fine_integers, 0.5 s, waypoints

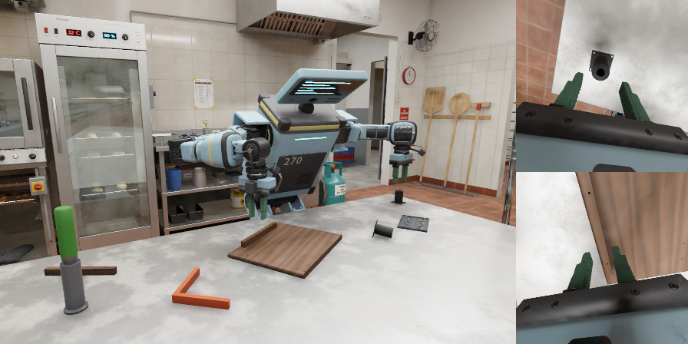R 448 -411 96, 0 0 -100, 87 50 0, 32. L 361 357 106, 0 0 -100, 14 -99 0, 58. Base. Camera 1321 -867 421, -87 46 -19, 47 88 -1
44764,-41123,9644,15701,27192,2,3216,36113,35683,10596,31335,2232,-48,5794,0,0,0

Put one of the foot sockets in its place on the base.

44758,-41134,9649,15704,27195,18,3216,35965,35944,3922,31328,2327,-1,5794,0,1,0
